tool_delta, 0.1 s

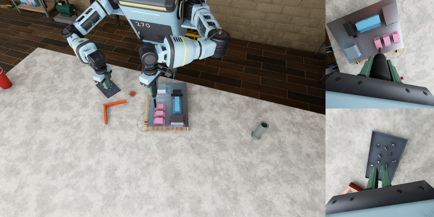R -364 818 778, -2 100 0, 37 0 93, 10. L -68 672 607, 2 100 -1, -55 1 -84, 37. Base. Camera 857, -3 81 59, 100 3 0

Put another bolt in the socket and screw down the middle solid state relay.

R500500500 L502500500499499500490 B500500500
